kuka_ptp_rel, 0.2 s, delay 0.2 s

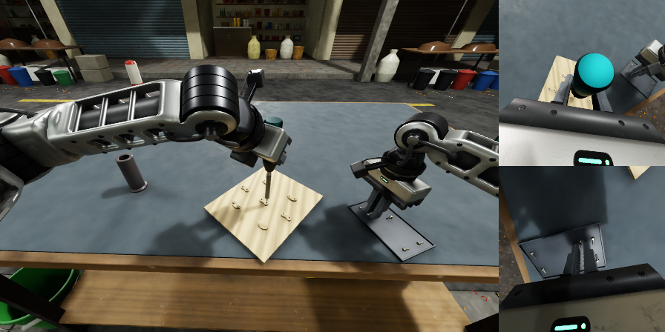R joints 65 56 -61 104 -101 101 -67, 436 -279 15, -1 0 -100, 94 35 -1, 8. L joints 88 27 -76 118 -122 77 -123, 458 -27 157, 58 -41 -71, -57 -82 0, 35. Torso joints 250. Base. Camera 127 4 376, 79 4 -61, 5 -100 0

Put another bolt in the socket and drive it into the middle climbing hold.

R: GRIP(5.5)
L: PTP_REL {A1 -0.05, A2 0.00, A3 -0.04, A4 0.00, A5 -0.08, A6 -0.04, A7 0.01}
L: GRIP(0.0)
